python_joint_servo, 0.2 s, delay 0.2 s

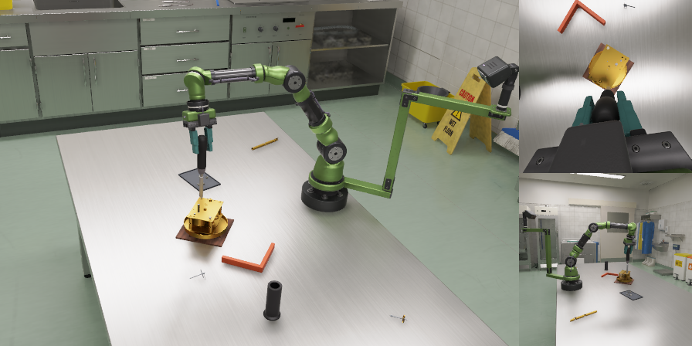R joints 55 28 2 65 -20 110 -139, 322 -345 275, 19 22 -96, 76 -65 0, 36. Camera 1715 333 1079, -82 -28 -50, -36 93 7
arm.servo_j([0.968, 0.496, 0.030, 1.136, -0.348, 1.922, -2.432])
arm.gripper.move(0.036)

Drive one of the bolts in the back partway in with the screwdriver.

arm.servo_j([0.932, 0.437, -0.026, 1.229, -0.248, 1.780, -2.131])
arm.gripper.move(0.000)
